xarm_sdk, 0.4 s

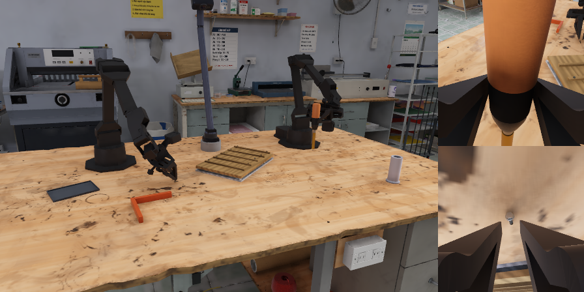R 350 -258 784, -20 55 -81, -94 -35 0, 14. L 368 324 957, 47 -82 -31, -87 -50 -1, 30. Camera 1417 -471 1230, -90 33 -29, 34 94 1
right.set_servo_cartesian([350.1, -257.9, 783.9, 179.9, 35.7, -69.9])
right.set_gripper_position(177)
left.set_servo_cartesian([368.0, 324.3, 956.7, -177.9, -71.9, -62.3])
left.set_gripper_position(385)

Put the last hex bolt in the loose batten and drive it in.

right.set_servo_cartesian([350.3, -257.4, 774.0, 179.9, 36.0, -70.2])
left.set_servo_cartesian([368.1, 324.2, 956.5, -178.2, -71.9, -62.0])
left.set_gripper_position(252)
